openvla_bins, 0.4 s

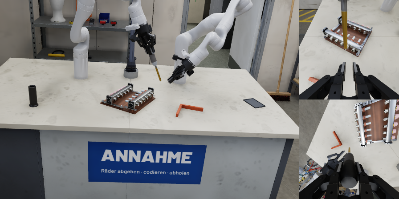R -1 -269 1734, 33 85 40, -72 -5 69, 31. L 125 -116 1822, -72 64 26, -5 -42 90, 18. Camera 1566, 7 -90 -42

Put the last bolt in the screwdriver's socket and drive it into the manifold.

89 153 92 128 117 163 2 149 118 126 134 115 93 149
